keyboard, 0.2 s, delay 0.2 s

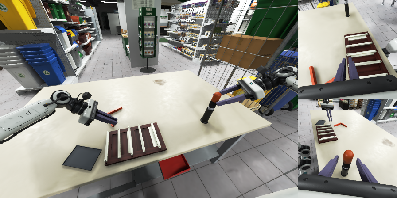R 388 348 445, -73 65 21, 28 0 96, 70. L -191 442 362, 66 74 16, 24 0 -97, 11. Base. Head -16 38. Camera 541, 0 61 79, 100 0 0

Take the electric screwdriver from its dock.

R> a8 f7 w2
